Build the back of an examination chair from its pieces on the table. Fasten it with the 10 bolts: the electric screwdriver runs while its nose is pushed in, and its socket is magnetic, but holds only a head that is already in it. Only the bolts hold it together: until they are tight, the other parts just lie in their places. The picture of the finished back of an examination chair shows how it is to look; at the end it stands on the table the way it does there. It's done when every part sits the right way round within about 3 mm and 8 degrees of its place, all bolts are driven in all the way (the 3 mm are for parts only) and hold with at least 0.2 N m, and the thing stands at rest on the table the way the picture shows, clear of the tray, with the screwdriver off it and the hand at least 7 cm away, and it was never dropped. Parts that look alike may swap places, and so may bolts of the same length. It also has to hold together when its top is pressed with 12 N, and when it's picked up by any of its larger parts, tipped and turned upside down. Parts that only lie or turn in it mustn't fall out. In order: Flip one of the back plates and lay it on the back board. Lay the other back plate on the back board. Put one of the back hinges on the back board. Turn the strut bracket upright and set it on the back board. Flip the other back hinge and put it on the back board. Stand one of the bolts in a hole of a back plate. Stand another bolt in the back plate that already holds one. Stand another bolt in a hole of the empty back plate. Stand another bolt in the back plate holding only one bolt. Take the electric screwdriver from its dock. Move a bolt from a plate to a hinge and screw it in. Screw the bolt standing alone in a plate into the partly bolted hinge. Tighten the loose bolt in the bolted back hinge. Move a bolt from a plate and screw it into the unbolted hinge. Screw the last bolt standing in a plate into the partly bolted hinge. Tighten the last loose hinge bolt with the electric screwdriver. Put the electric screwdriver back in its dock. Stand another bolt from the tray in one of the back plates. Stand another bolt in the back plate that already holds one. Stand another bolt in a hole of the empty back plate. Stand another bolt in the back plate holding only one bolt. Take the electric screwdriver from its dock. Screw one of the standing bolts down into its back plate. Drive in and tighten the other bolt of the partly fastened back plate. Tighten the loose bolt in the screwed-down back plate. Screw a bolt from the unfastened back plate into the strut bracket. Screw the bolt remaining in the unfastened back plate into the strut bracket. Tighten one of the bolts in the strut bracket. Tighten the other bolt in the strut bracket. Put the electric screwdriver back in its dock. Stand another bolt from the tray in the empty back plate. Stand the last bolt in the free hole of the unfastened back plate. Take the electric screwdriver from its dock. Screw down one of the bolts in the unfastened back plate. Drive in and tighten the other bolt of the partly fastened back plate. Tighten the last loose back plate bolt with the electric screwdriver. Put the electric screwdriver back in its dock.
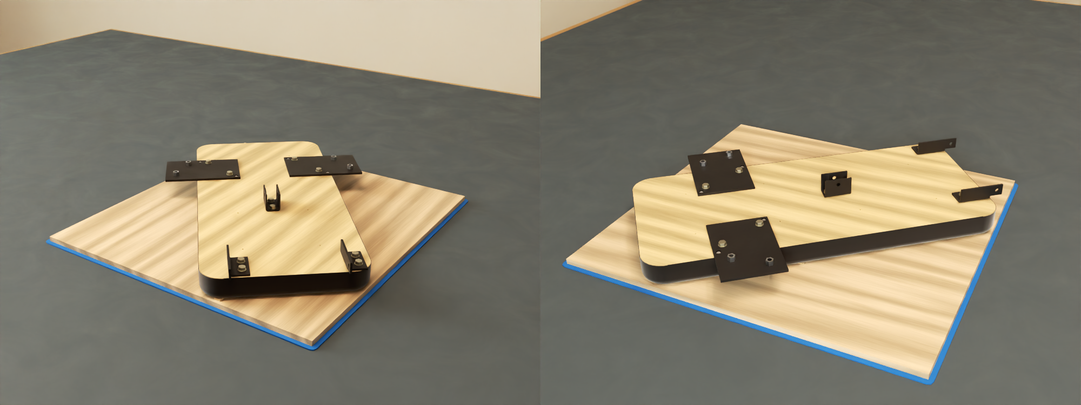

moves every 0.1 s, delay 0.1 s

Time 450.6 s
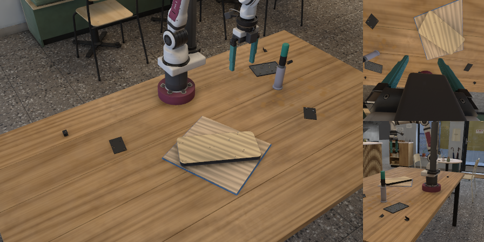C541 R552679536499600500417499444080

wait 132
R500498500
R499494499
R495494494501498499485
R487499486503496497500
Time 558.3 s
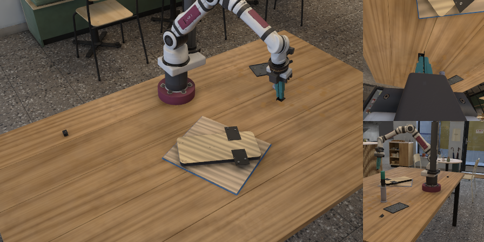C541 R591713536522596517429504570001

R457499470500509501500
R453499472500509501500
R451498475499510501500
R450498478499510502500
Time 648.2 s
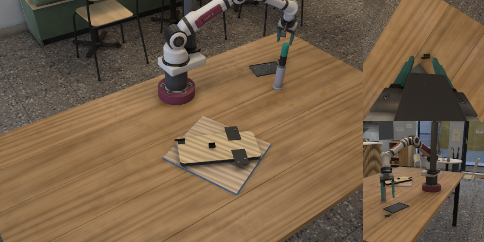C541 R628732668514590541590506456050

R504529501502491493500
R502527502501494495500
R502519503
R501510502500499499500
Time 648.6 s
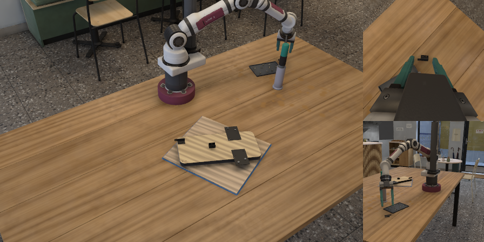C541 R630744669517587546595499468050

R500504501
hold
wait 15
R500501500
R500504500
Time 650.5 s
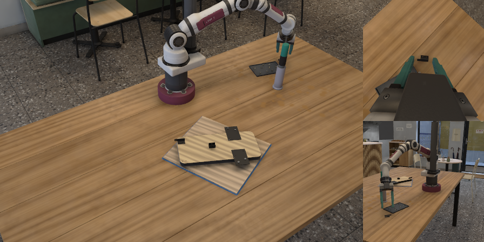C541 R630746669517587546595498468050

R500507499
R500511499
R499514499501501500500
R499516500
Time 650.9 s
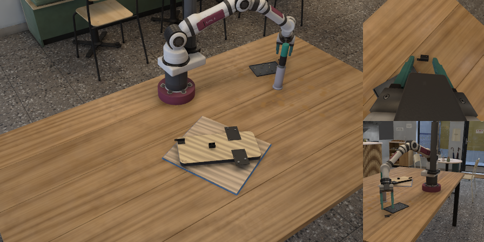C541 R630749669517587546595498468050

R499516502
R500514504
R501510504
R500506503
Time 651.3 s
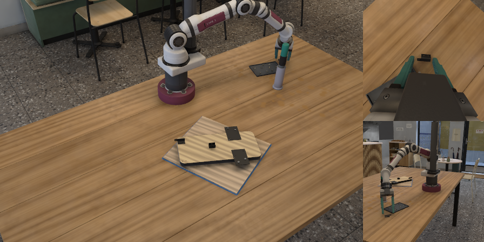C541 R630755670517587547595499467050

R501503502
hold
hold
R500500499500500500460
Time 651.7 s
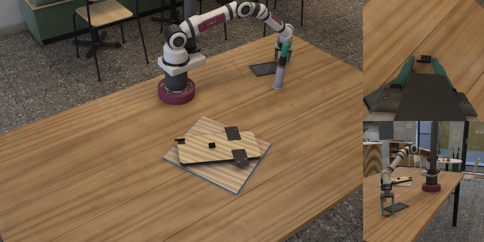C541 R630757671518587547594498467050

R500500499500500500460
R500500500500500500460
R500500500500500500460
R500500500500500500490
R500500500500500500490
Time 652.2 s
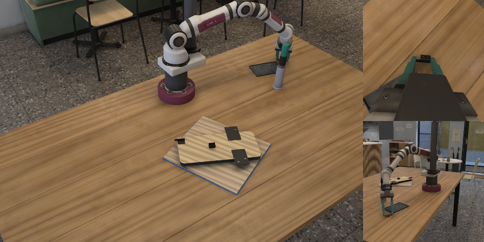C541 R630757671518587547594498467038

R500500500500500500490
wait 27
R500498500
R500494500
R500489500
R500483499
R499474499500499501500
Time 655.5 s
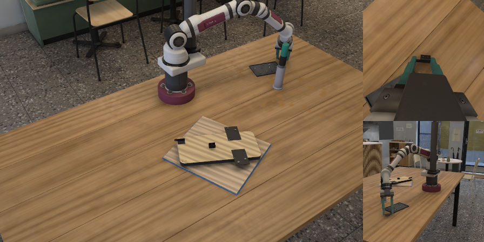C541 R630755671518587547594498467038

R498464500500498501500
R496457499500498501500
R494452497500498501500
R493449493499498502500
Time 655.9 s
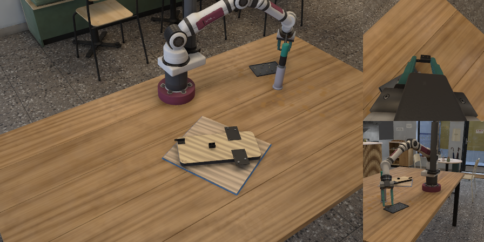C541 R629740670516587547595499469038

R491447490499498503500
R487448488498498503500
R483451488497498503500
R480453485496498503500
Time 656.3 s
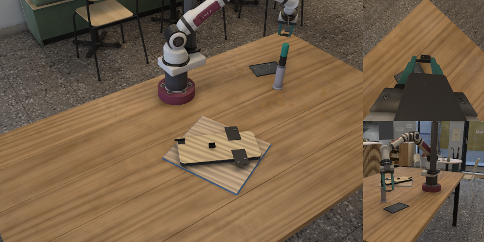C541 R626720667514588546596500471038

R477455482495499504500
R475459477494499506500
R474463470492499507500
R473470461489500509500
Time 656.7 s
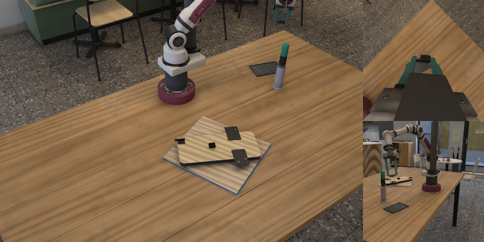C541 R615697658509591540596503472038

R472477454487500512500
R472487452486500513500
R474496453485500513500
R476499454484501513500
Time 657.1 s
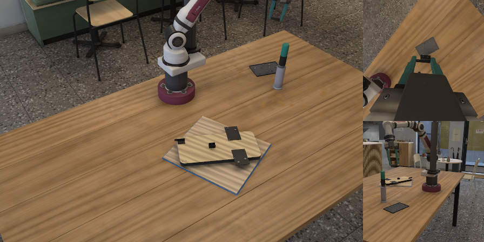C541 R605687642498596527595511471038

R477499456484501513500
R477499458484502513500
R477499459484503513500
R478499458484504512500
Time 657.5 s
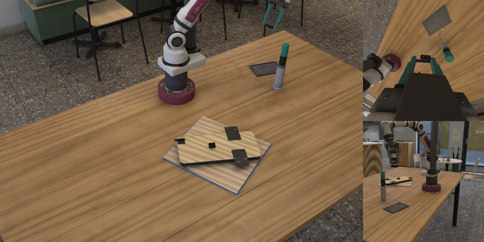C541 R595685623481598506592520466038

R479498457483504511500
R480498458483504511500
R481500460483504511500
R481501461483504510500
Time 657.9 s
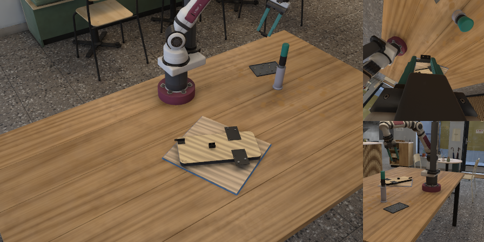C541 R586684605465592485585525454038

R481500461483505509500
R482500463483505509500
R483501466483504508500
R484502467482504508500
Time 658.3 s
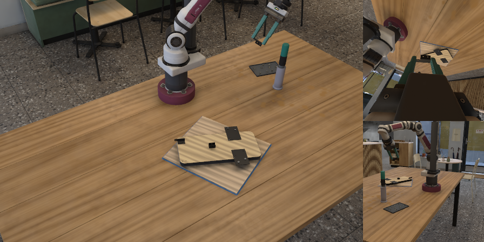C541 R577684588451581468578524442038

R486503467482504507500
R491509467482503507500
R497517466482503507500
R505528468484502505500
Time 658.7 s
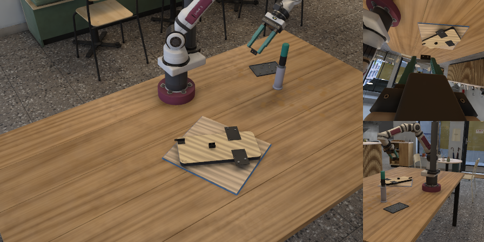C541 R571685574440565453571516432038

R511538471487501504500
R513545477491500503500
R513548482493499501500
R512550486495499500500
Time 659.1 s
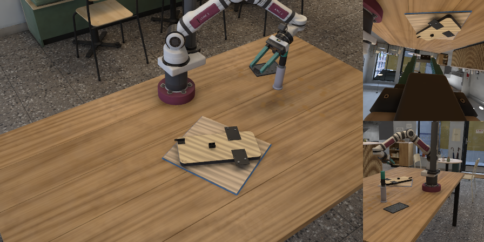C541 R574701560433546442567506426038

R511552488497499500500
R509554489498499499500
R508554490499499499500
R505553492499499499500
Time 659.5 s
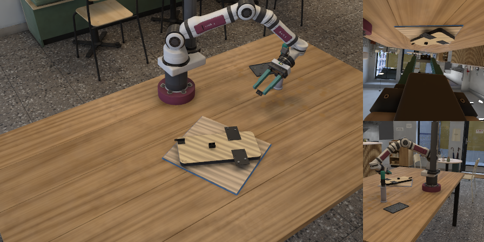C541 R578723555432542439567502426038

R501552494
R499547496500500498500
R498540496
R498530497
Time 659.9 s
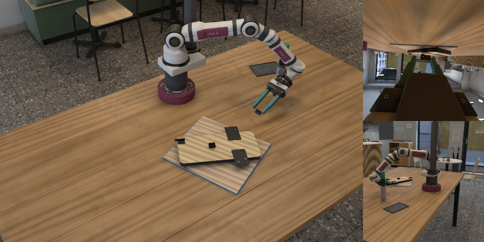C541 R579742552432540439567501426038

R498519499
R499510500
hold
hold
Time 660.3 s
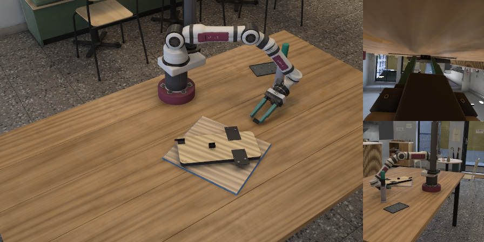C541 R578753551433542439567500426038

R500500500
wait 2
R500501500500500500508
R500502500
R500503501
R500503502501500498500
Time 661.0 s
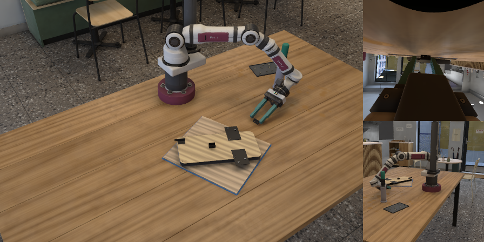C541 R578754551433542439567500426038

R501504502504500496500
R501504502507501494500
R500503501509501491500
R500502501510500489508
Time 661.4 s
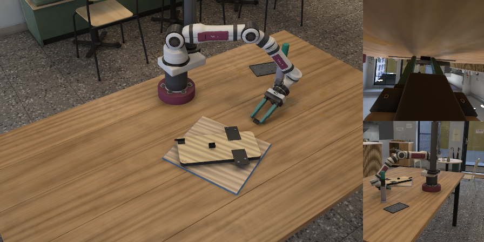C541 R579755552435546440567500426039

R501502501511500488500
R501501500512500487500
R501501500512500487500
R501501501511501487500
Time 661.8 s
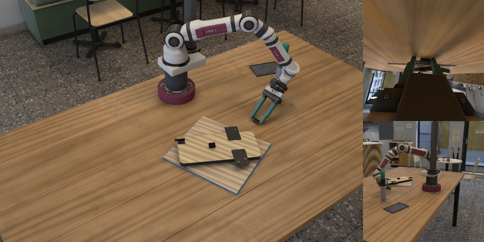C541 R579756552446568451567500426039

R501501502511501487500
R501501502511500488500
R501501502511500488500
R500501502512500487500
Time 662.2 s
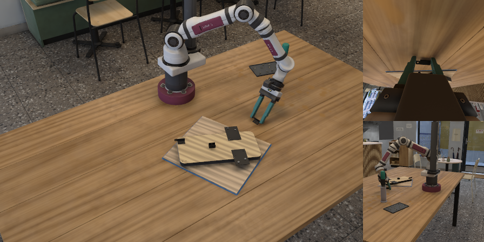C541 R579756552461585464567499426039

R500501501512500487500
R500501501512500487500
R500501501511500488500
R500501500511500489500
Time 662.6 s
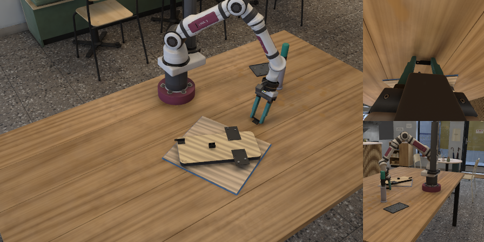C541 R579757553479596480567499426039

R500501500510500489500
R500501500508500491500
R500501500506500494500
R500502500504500495500
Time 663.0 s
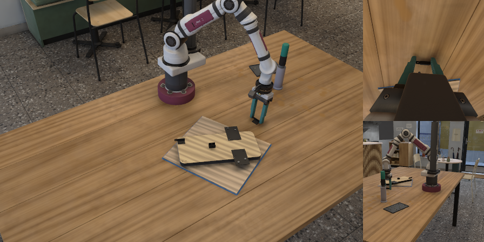C541 R579757553495600494566499425039

R499502500503500496500
R499501500
hold
hold
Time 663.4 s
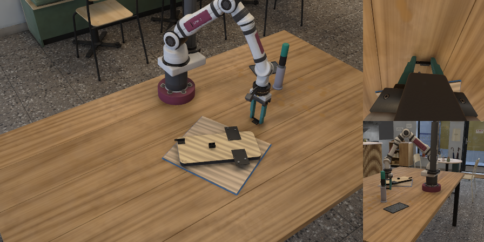C541 R579757552501600498566498425039

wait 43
R500501500500500500515
R500501500500500500510
hold
hold
